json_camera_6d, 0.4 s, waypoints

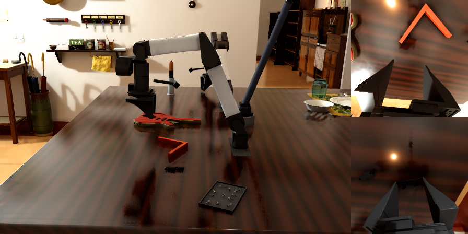R 183 -195 2338, -4 96 27, -22 -27 94, 62. L -89 -14 1359, -3 96 27, -5 26 -96, 75. Camera 1262, 1 -96 -28
{"right": {"position": [0.183, -0.195, 2.338], "rotation": [-0.974, 0.020, -0.226, -0.223, -0.271, 0.936], "gripper": 0.062}, "left": {"position": [-0.089, -0.014, 1.359], "rotation": [0.998, 0.046, -0.038, -0.049, 0.265, -0.963], "gripper": 0.075}}

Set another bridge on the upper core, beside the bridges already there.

{"right": {"position": [0.177, -0.197, 2.335], "rotation": [-0.889, 0.449, -0.088, -0.229, -0.269, 0.936], "gripper": 0.061}, "left": {"position": [-0.089, -0.014, 1.359], "rotation": [0.998, 0.046, -0.039, -0.050, 0.265, -0.963], "gripper": 0.075}}
